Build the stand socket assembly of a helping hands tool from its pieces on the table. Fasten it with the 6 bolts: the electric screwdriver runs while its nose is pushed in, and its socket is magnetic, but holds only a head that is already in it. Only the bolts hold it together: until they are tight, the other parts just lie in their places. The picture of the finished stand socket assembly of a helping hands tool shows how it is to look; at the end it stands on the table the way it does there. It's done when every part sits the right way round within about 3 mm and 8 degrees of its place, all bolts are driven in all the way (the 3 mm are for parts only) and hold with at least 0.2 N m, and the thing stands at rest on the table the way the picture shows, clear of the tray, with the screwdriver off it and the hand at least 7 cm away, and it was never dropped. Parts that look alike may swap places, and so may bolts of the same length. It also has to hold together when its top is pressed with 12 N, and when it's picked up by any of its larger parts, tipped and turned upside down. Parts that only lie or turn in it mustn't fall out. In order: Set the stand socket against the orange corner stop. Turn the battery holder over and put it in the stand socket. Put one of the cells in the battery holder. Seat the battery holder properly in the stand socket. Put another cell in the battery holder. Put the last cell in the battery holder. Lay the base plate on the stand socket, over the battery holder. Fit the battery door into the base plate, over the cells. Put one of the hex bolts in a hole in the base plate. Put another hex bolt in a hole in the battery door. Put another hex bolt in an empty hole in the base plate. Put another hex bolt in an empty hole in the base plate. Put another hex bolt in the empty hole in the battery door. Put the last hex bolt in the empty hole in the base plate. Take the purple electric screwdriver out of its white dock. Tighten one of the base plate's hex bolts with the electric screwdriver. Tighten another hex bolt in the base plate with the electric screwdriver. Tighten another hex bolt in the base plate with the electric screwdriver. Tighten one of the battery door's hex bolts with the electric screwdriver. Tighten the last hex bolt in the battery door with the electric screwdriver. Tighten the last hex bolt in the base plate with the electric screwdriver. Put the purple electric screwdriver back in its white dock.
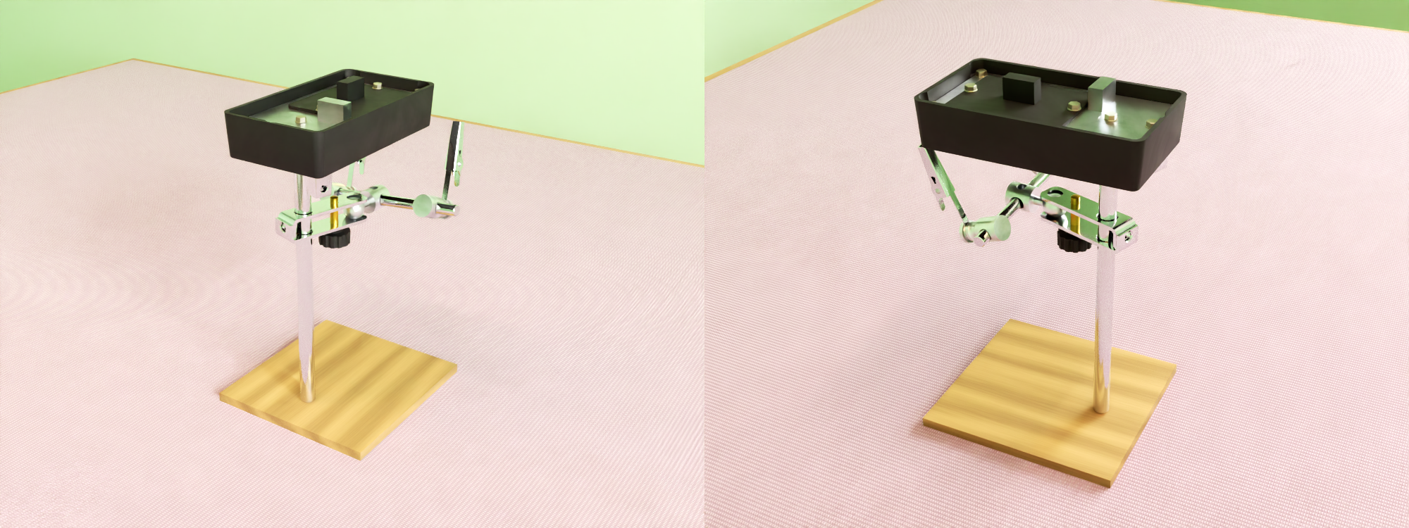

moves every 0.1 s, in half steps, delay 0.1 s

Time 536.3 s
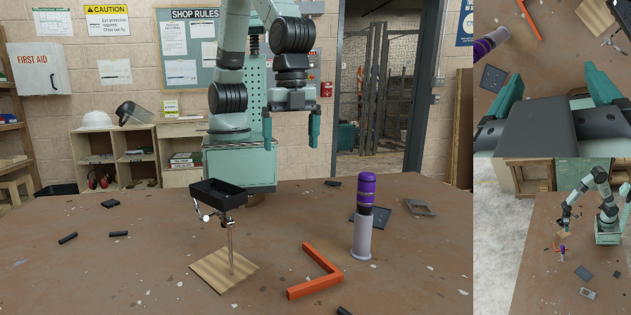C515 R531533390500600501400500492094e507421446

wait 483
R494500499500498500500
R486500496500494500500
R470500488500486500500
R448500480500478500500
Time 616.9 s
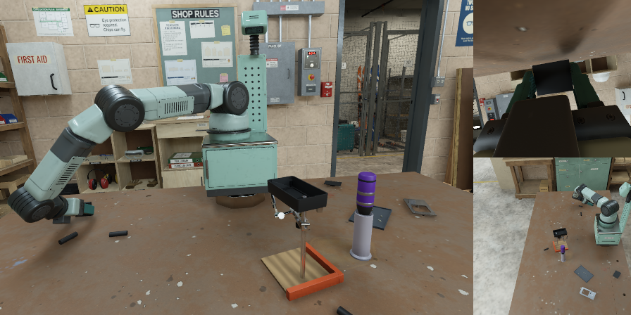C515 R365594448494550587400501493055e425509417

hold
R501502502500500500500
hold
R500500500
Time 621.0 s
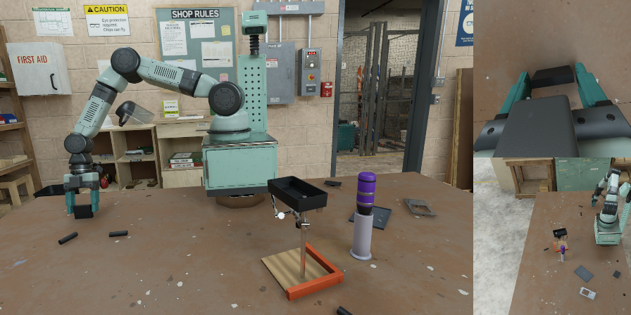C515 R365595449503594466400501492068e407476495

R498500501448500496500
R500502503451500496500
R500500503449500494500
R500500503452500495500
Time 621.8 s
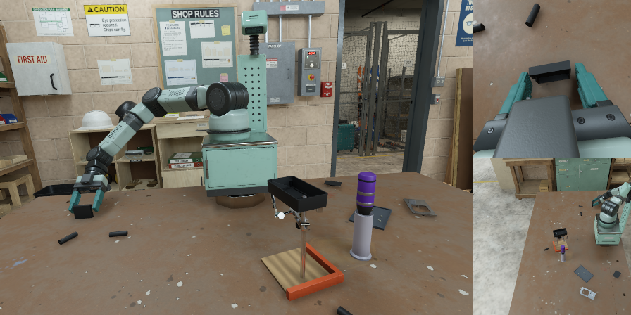C515 R365594449507558419400501492068e416509529

hold
hold
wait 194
R500500503
R500502503
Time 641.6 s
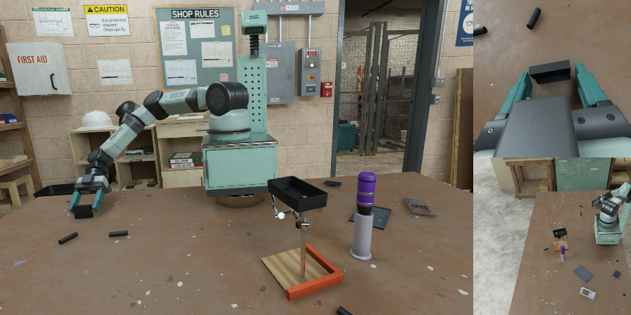C515 R365594450507557418400501492068e416510529

R500502503500498500500
R501502502
hold
R500500500500500500460
R500500500500500500460
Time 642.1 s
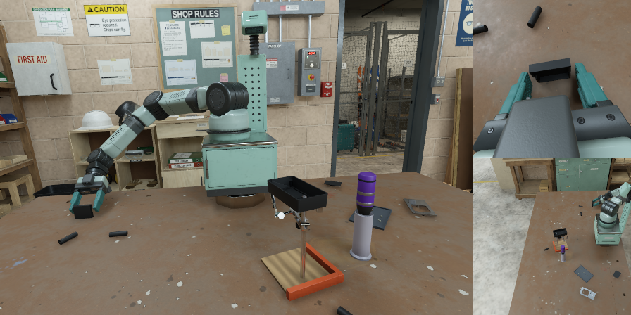C515 R365595450508557418400501491068e416510529

R500500500500500500460
R500500500500500500460
R500500500500500500490
R500500500500500500490
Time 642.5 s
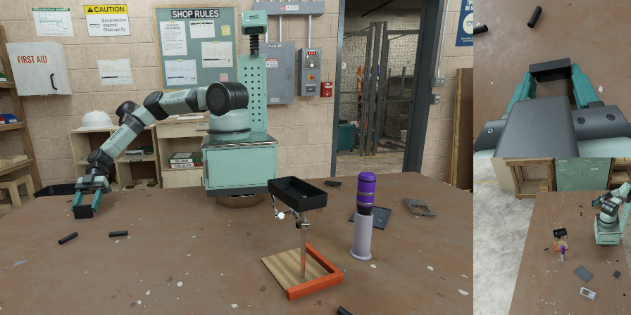C515 R365595450508557418400501491055e416510529

R500500500500500500490
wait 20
R500498500
R500492500
R502482496499500498500
R506472485502500496500
R513460469502498490500
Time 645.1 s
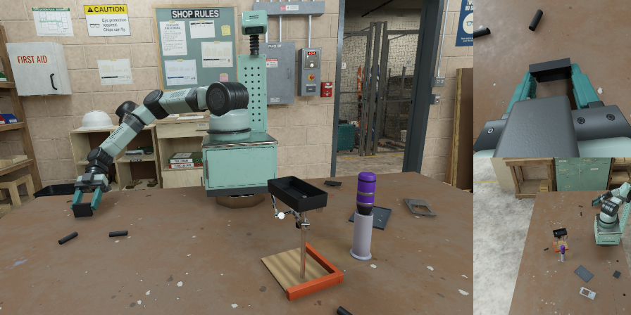C515 R366591449509557419400502491055e416507529

R522450454506498485500
R528442439508498481500
R534440427510496477500
R537442422512496473500
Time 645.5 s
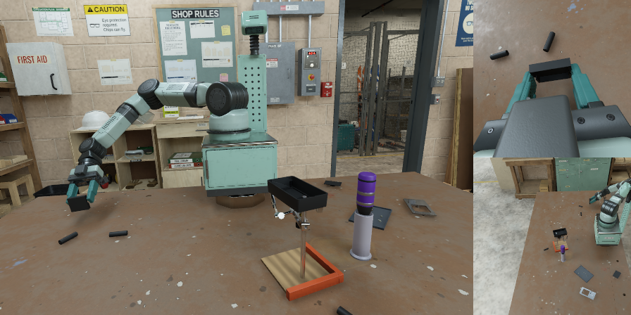C515 R371580437518560422402516490055e412495521

R541444421513496472500
R544444424513498472500
R550444422514496473500
R550446422516498475500
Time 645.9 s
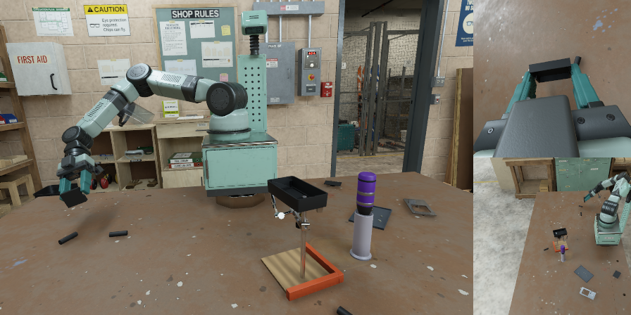C515 R380568421532563429407536490055e409482506

R555446418518498475500
R558450422520500474500
R565452425521500475500
R570456431522500477500
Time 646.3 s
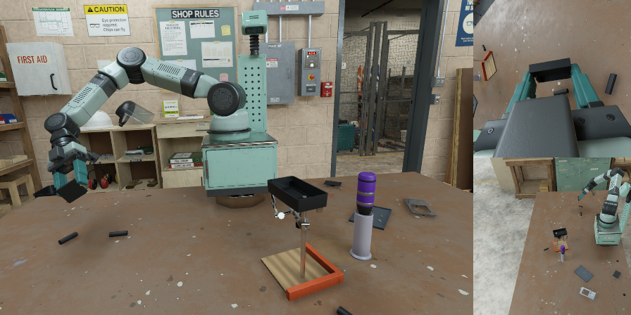C515 R392558404544565438416553496055e409470490

R573456431524500478500
R575460434527500479500
R581462438528502480500
R583466441529502482500
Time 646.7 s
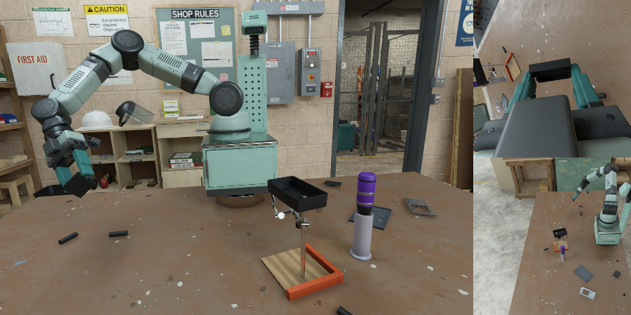C515 R408549390554568451425565508055e413460473

R585472442529504482500
R586474447529504485500
R586474451530504486500
R587476458530504489500
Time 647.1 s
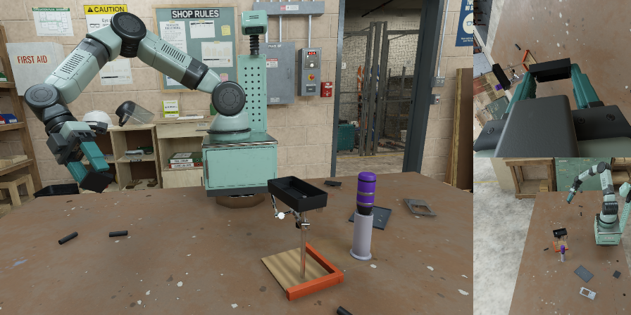C515 R426543379561571465433570525055e421452458

R591484463530506489500e537476444
R598488462531508491500
R596492464532508492500
R601494465535508495500
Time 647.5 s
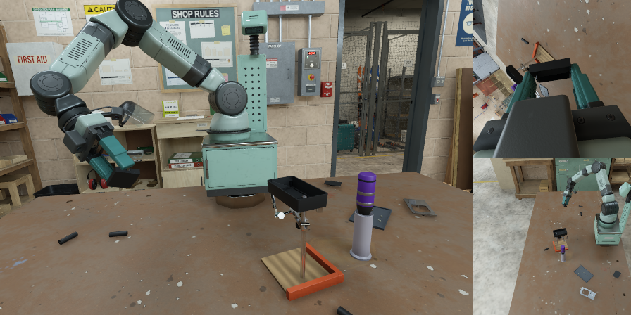C515 R446540371564573478439566544055e430448446

R601498473533508497500
R603498479532510498500
R604498483533510499500
R608500488532512502500e556486455
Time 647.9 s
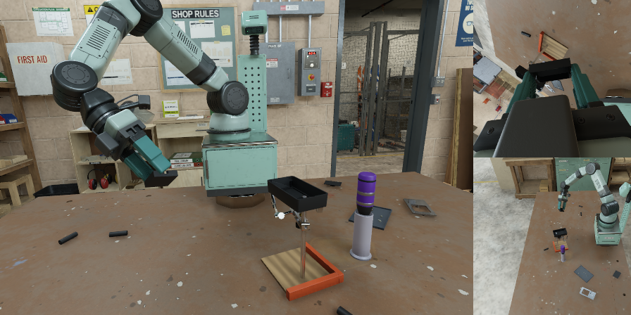C515 R468540367564576492444554563055e441444434

R604500496531512503500
R607500502531512503500
R602500505529514505500
R603500510529514507500
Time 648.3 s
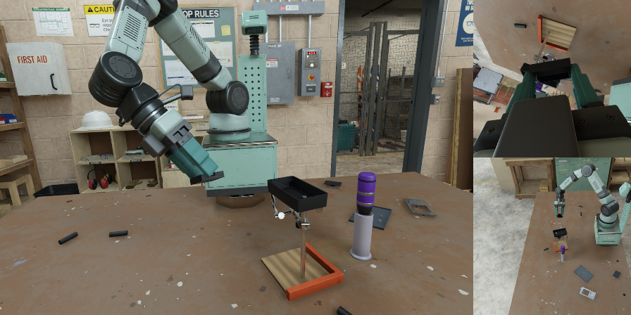C515 R490540367562579504449536578055e454441426

R605498513529514507500
R607498522527514509500
R607498527526516510500
R601500530525516508500
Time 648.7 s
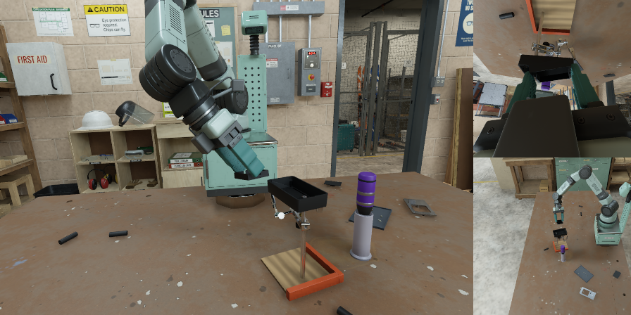C515 R510540370558580513455518588055e464439423

R585506529522514508500
R566512524516510507500e532500489
R548514518512508506500
R526512510507506502500
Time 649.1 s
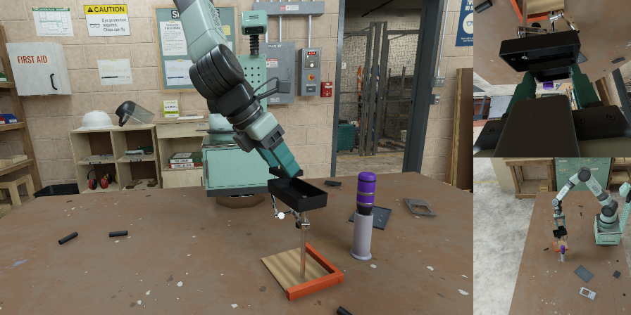C515 R526542376554582520463502593055e475437420

R514512504
hold
hold
R500500500
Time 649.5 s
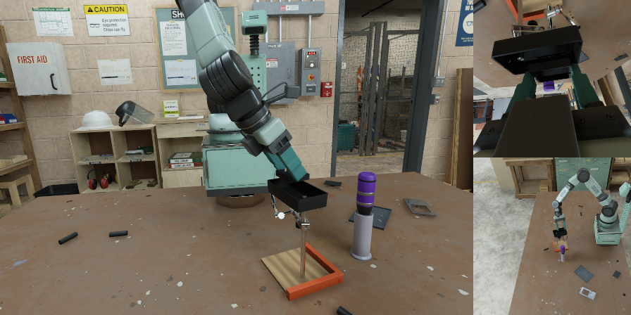C515 R529544376554581521465500594055e477438419

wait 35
R500502500
R499506498
R497510500498500501500
R497514500497502503500
R497520500495502504500
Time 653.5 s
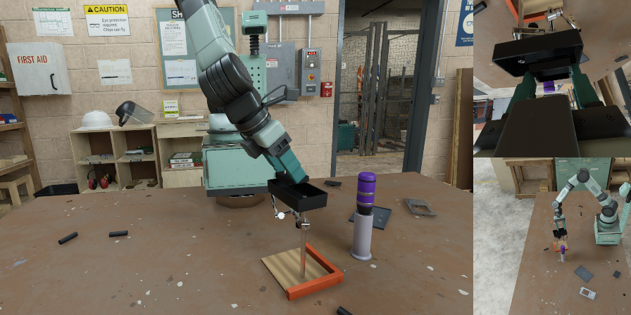C515 R528545376554582520465500594055e477438418

R497524500493502503500
R499524498493500503500
R499518498493500503500
R500514500495500504500
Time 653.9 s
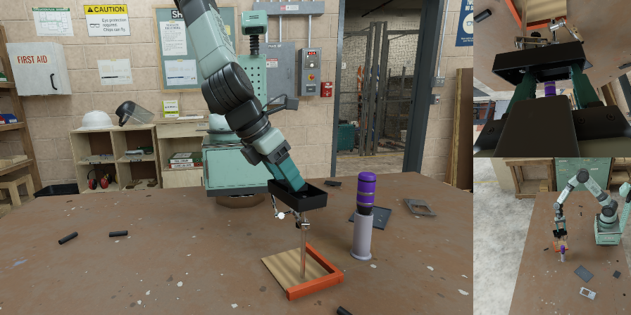C515 R528550376552584516465504594055e477439417

R500508500497500503500
R500506500
hold
hold
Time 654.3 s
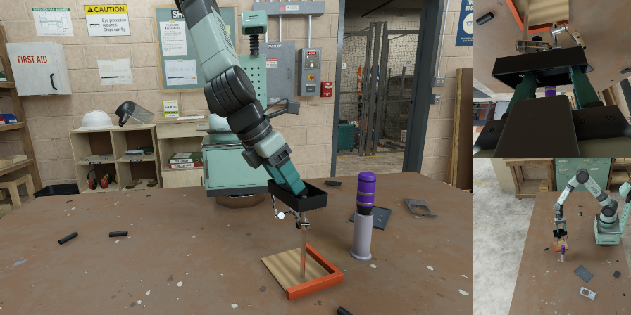C515 R528551376551585514465505594055e477439417

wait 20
R500502500
R500504500
R500506500
R498506501
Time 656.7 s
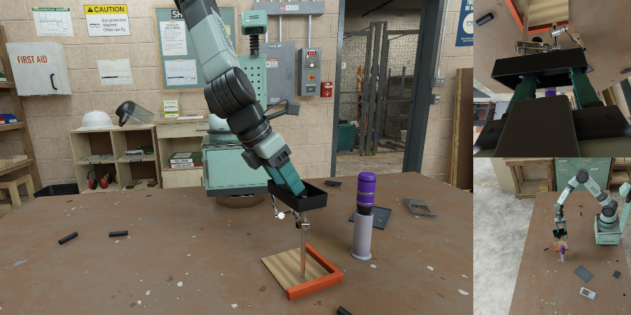C515 R528552376551585514465505594055e477440416

R498506501
R500506500
R500500500
hold
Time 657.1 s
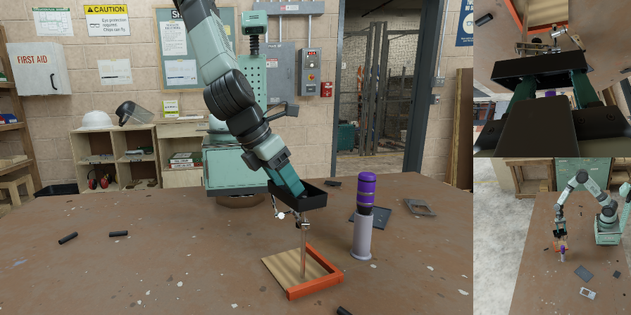C515 R528552376551585514465505594055e477440416

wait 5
R501500502
R501500504
R502500506
R501502504
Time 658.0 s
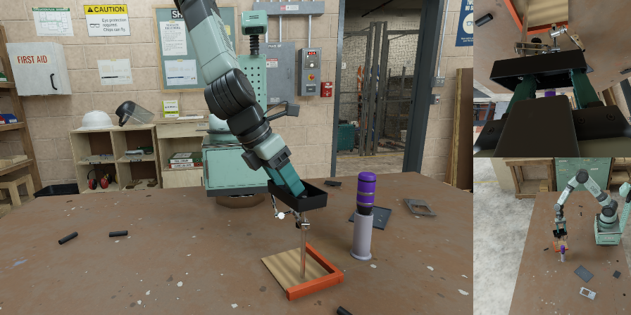C515 R528552377551585514465505594055e477440416

R500502503503500497500
R501504502507500497500
R500506500510500497500
R501506502510498497500
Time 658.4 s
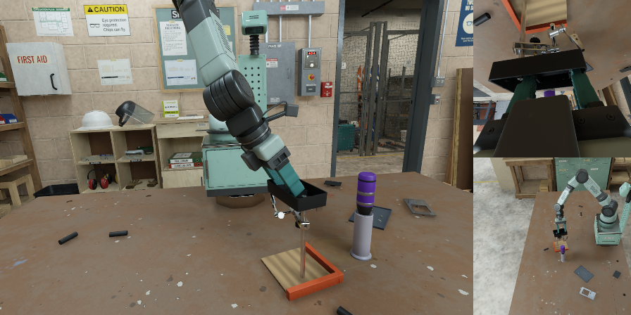C515 R528553377552584516466503594055e476441415

R500506500507498497500
hold
hold
hold
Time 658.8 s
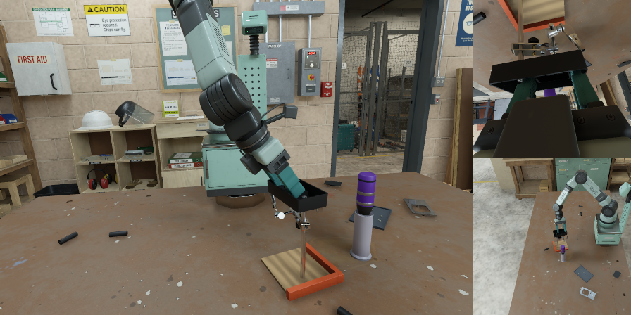C515 R528553377554582519465501594055e475442414

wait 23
R500504503501500502514
R500504503501500502505
hold
hold
hold
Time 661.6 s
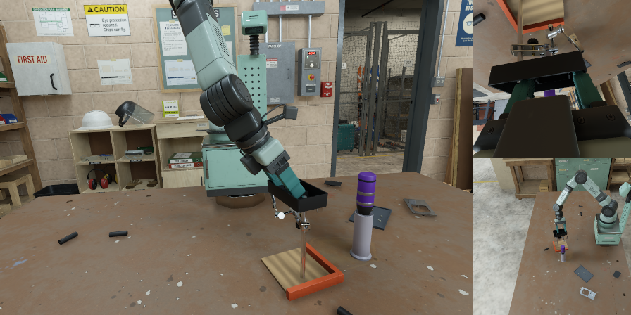C515 R528553377554582520466500594060e476443414

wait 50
R500498500
R500492500
R502480499
R502472499
R502464490502500499500
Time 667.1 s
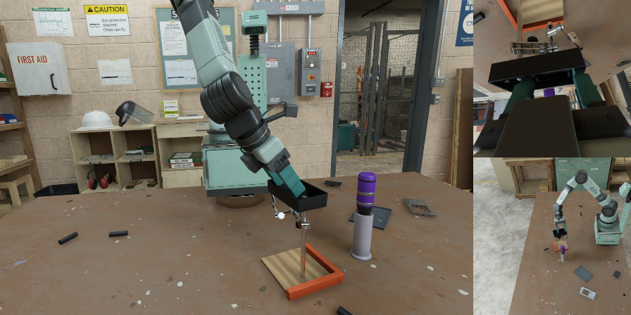C515 R528551377554582520465500594060e477441416

R505456478502500496500
R510454458501500494500
R515458442502498493503
R519466428504496492500
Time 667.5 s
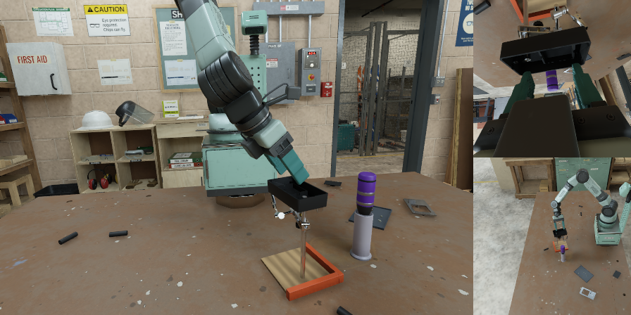C515 R530542371556580520465500594060e478440416

R522476418504496492500
R526490418504496492500
R529506421502494493500
R529526433502490496500
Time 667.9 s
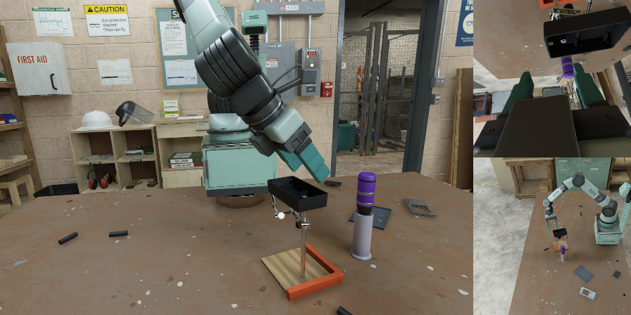C515 R534538356559577524463499593063e480448408

R530546445502490496500
R529566456500490497500
R526580466499490498500
R525590477500490500500
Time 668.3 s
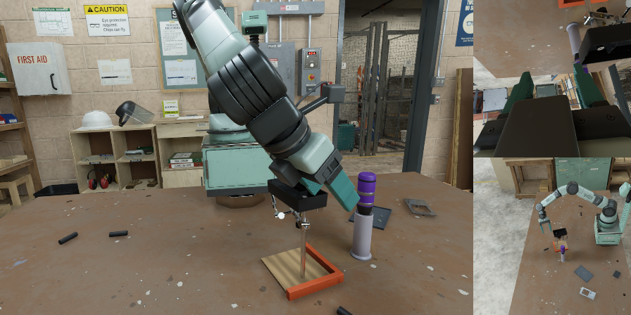C515 R541548343559575530455499589063e487469394

R522594485498490501500
R521596491498490501500
R521598494498490501500
R522600498498490501500
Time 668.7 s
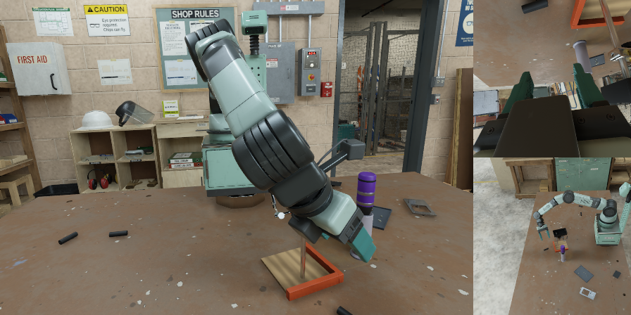C515 R545568340556575535448499585063e493487388

R520596499498492501500
R514578499498494501500
R512560498498496501500
R506538498
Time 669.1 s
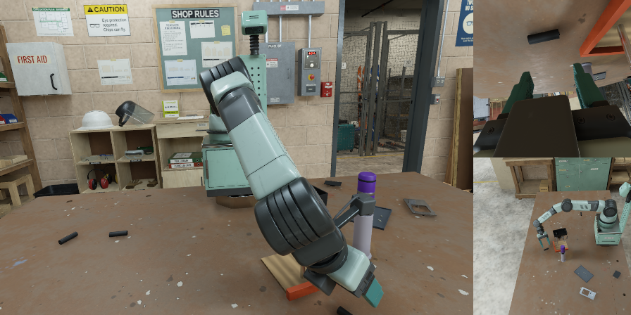C515 R549586340553576537443499582063e498503387

R503524500500498500500
hold
hold
hold
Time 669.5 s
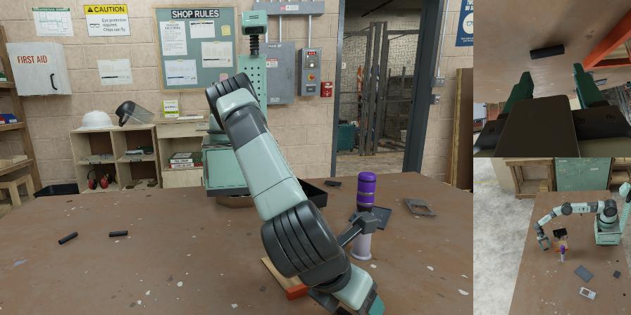C515 R550591340553576538442499582063e499506387

R500500500
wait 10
R500502500
R499504498
R499508498
R499512498
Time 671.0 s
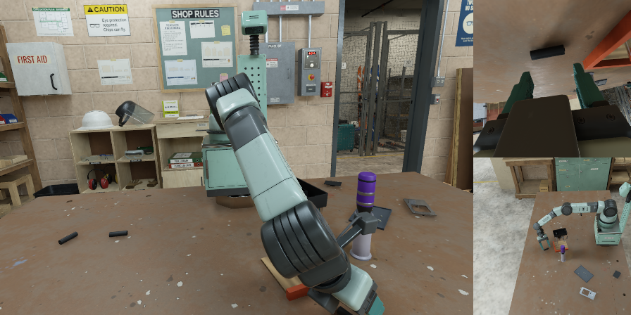C515 R549591340553576538442499582063e499507387

R499518498
R499520498
R500516497
R500512500
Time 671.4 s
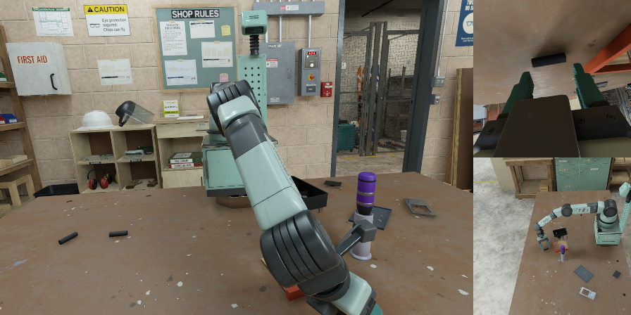C515 R549595340553576538442499582063e500512387

hold
R501502502
R500500500500500500460
R500500500500500500460
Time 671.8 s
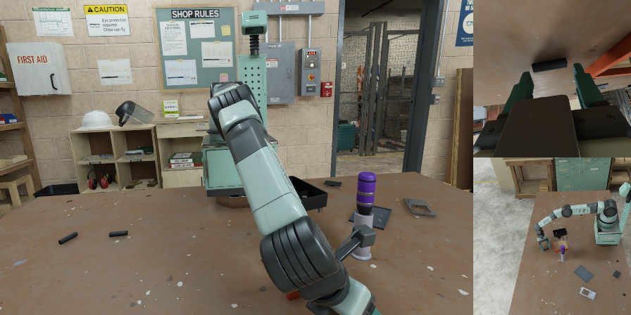C515 R549596340553576538442499582063e500512387

R500500500500500500460
R500500500500500500460
R500500500500500500490
R500500500500500500490
R500500500500500500490
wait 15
R500498500
R500492500
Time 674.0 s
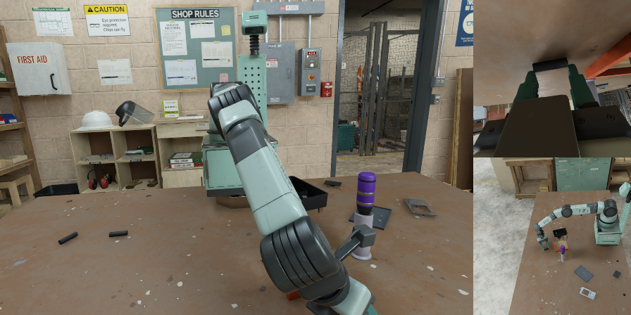C515 R549596340553576538442499582047e500512387

R501482502498498501500
R501468504496494501500
R500454510494486502500
R501436514493478503500
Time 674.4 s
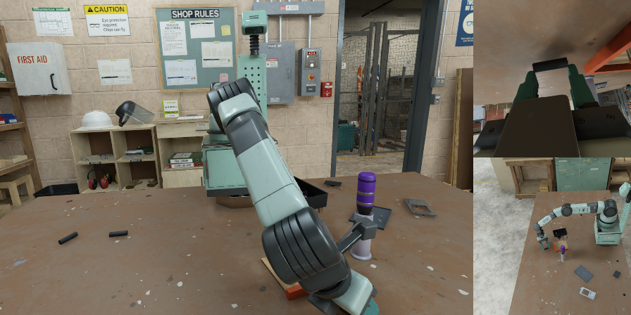C515 R549591341551577538440501580047e500504387

R503422520491470508500e508420507
R501406527485458510500
R496402534483450511500
R493404536483446511500
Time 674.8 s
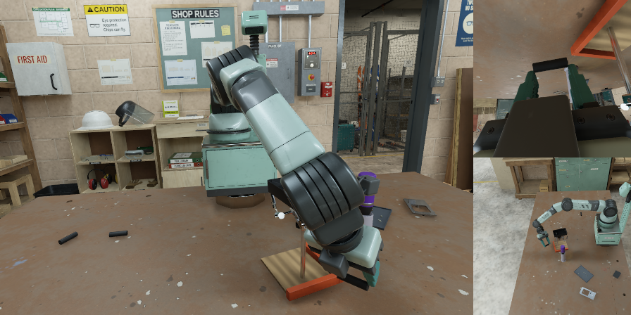C515 R550574345537583541422504562047e502485389

R492406537483442511500
R489412537485438510500
R485418533488436510500
R482424532489436512500
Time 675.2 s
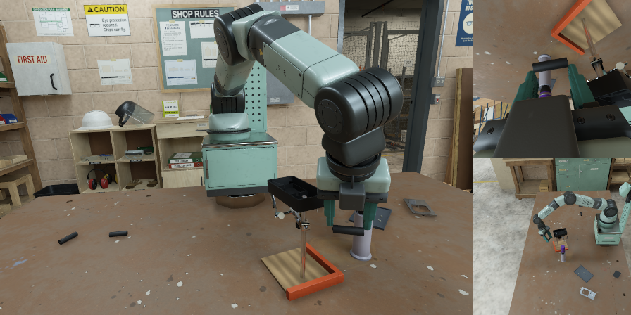C515 R547555353513590541403503524047e507467396

R478432530490436510500
R475440530490436510500
R474452526493438511500
R476462524496438511500
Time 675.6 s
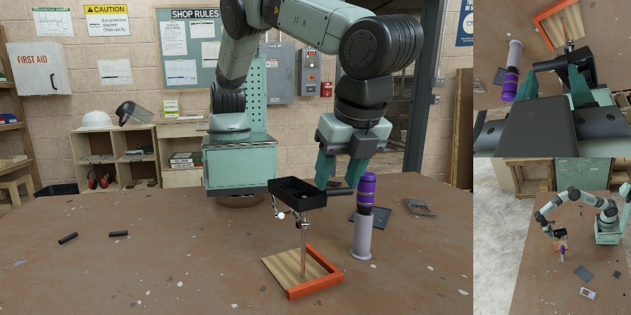C515 R543541359489593535402496478047e510454404

R475472523499438511500e503466526
R473480521499436511500
R472488520500436513500
R472494520501434514500
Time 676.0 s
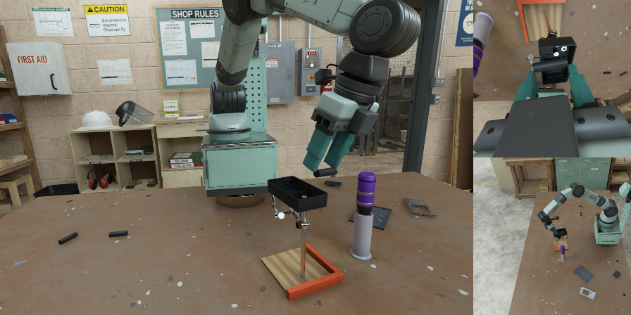C515 R537536364468592523423489438047e511447410

R472498520504434515500
R471504521507434515500
R471506521507436515500
R471510521510436515500
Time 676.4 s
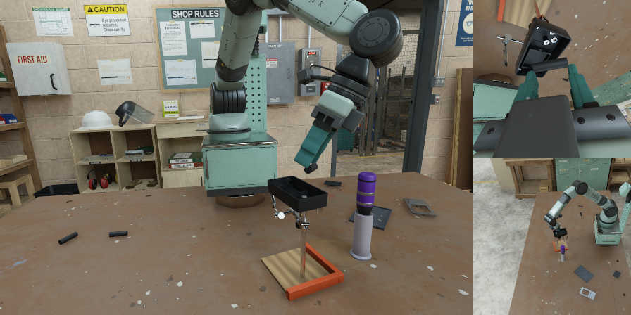C515 R531536368452587507461486409047e511442415

R473510521511438517500
R473512521512440518500e496486514
R476514522512442518500
R480516516511452517500
